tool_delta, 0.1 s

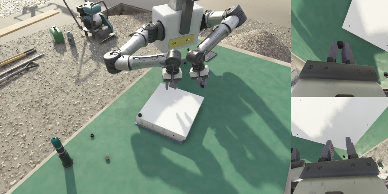R 134 726 821, 0 100 0, -100 0 -8, 35. L 321 751 863, 36 92 -16, -87 39 30, 17. Base. Camera 878, 0 70 71, 100 1 0

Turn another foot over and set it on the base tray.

R500500500500500500500 L505503504492494485483 B500500500
